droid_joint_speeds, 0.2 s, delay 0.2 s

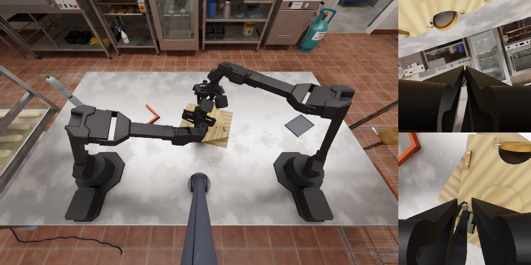R joints 52 26 70 17 66 24, 358 -6 920, 0 42 -91, 40 -83 -39, 15. L joints 79 33 85 -79 73 -86, 345 2 902, 95 1 -31, 10 94 33, 2. Head 0 60. Camera -93 0 1412, 50 0 -87, 0 -100 0

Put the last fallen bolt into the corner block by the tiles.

[-0.01, 0.01, 0.00, 0.02, 0.02, -0.01, 1.00, 0.00, 0.01, 0.00, 0.00, -0.01, 0.01, 1.00, 0.00, 0.00]
